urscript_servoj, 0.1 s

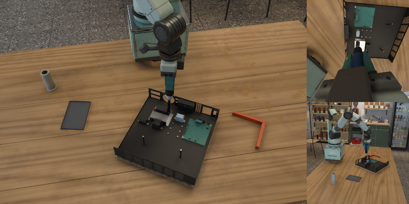R joints 42 39 55 120 -44 44 -32, 411 -21 221, 1 3 -100, 95 -30 0, 32. Camera 1050 -164 892, -64 8 -76, 15 99 -2
servoj([0.7382, 0.6782, 0.9583, 2.0858, -0.7723, 0.7691, -0.5609])
rq_move(167)

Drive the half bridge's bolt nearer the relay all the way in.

servoj([0.7383, 0.6736, 0.9586, 2.0879, -0.7747, 0.7657, -0.5581])
rq_move(194)
